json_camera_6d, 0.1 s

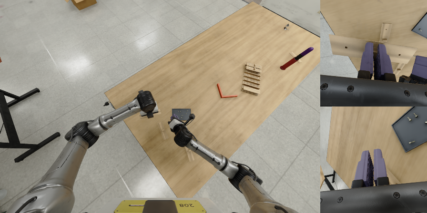R 89 71 731, -16 -51 85, 78 45 43, 6. L -61 41 681, 1 37 93, 97 -24 9, 7. Base. Head 0 69. Camera 1611, 0 -37 -93
{"right": {"position": [0.089, 0.071, 0.731], "rotation": [0.600, -0.732, -0.324, 0.783, 0.454, 0.425], "gripper": 0.006}, "left": {"position": [-0.061, 0.041, 0.681], "rotation": [-0.258, -0.896, 0.362, 0.966, -0.242, 0.091], "gripper": 0.007}, "base": [0.000, 0.000, 0.000], "head": [0.000, 1.196]}

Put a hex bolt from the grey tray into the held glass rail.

{"right": {"position": [0.056, 0.068, 0.701], "rotation": [0.385, -0.700, -0.601, 0.892, 0.114, 0.438], "gripper": 0.003}, "left": {"position": [-0.062, 0.041, 0.681], "rotation": [-0.258, -0.896, 0.362, 0.966, -0.242, 0.091], "gripper": 0.000}, "base": [0.000, 0.000, 0.000], "head": [0.001, 1.196]}
